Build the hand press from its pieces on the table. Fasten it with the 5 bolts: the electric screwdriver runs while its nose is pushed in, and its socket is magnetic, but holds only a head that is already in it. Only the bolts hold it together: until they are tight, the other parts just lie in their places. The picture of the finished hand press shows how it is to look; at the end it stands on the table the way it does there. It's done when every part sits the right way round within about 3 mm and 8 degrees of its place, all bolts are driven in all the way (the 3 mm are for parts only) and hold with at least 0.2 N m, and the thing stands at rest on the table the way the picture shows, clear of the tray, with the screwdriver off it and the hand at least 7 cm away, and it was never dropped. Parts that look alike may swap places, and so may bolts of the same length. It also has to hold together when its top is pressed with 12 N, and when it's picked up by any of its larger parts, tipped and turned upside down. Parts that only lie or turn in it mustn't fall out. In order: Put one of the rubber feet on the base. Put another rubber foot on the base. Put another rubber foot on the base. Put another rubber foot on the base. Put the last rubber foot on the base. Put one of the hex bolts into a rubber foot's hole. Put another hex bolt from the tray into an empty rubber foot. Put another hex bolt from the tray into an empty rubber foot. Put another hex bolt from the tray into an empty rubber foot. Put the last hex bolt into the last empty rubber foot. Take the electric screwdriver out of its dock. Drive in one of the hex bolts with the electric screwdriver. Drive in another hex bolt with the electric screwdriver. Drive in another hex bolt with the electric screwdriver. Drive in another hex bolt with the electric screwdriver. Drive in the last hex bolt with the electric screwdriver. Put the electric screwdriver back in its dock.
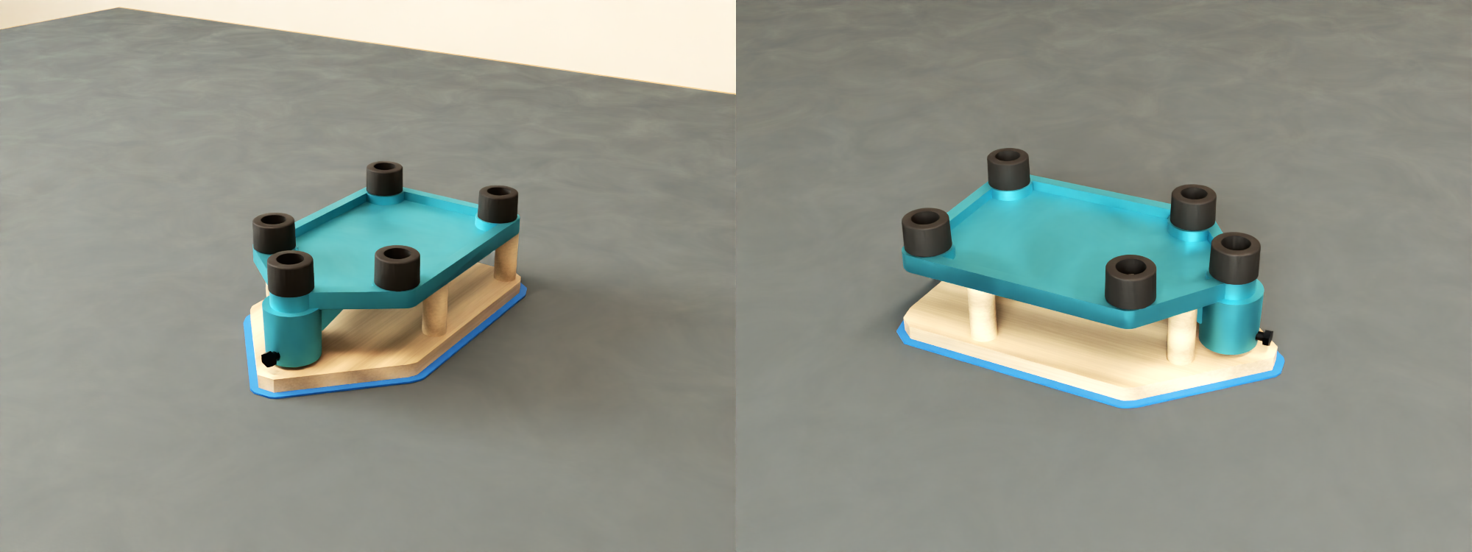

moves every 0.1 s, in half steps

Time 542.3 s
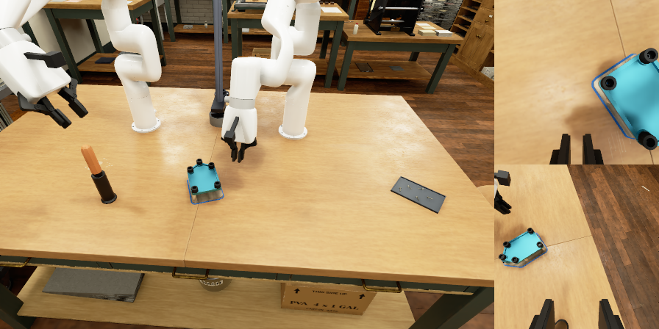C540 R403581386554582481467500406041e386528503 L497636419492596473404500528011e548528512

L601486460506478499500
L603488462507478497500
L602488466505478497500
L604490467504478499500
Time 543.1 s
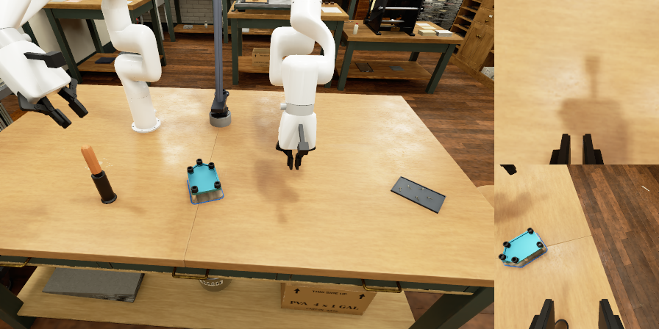C540 R403581386554582481467500406041e386528503 L539632406500598480400500498011e550527512

L606494481506478499500
L605496485506478501500
L609496488506476501500
L608496492506478501500
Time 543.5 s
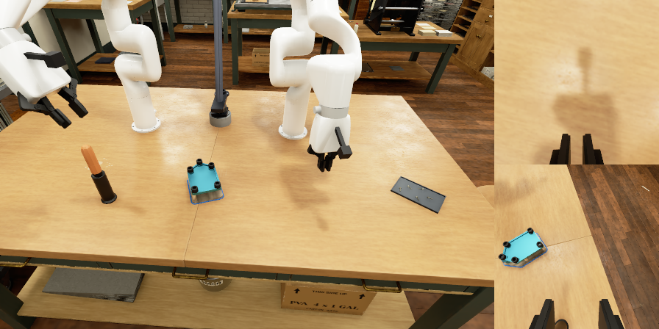C540 R403581386554582481467500406041e386528503 L559632403502599484401499484011e551527508

L608498496506478499500
L605498499506478501500
L605500503506478501500
L610500508504476501500
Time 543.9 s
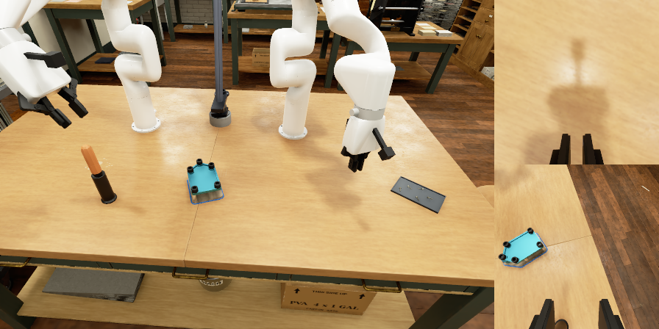C540 R403581386554582481467500406041e386528503 L584631403503599490406500466011e554527502

L603504511504478501500
L609504512506478501500
L605504513506478503500
L607504516506478503500
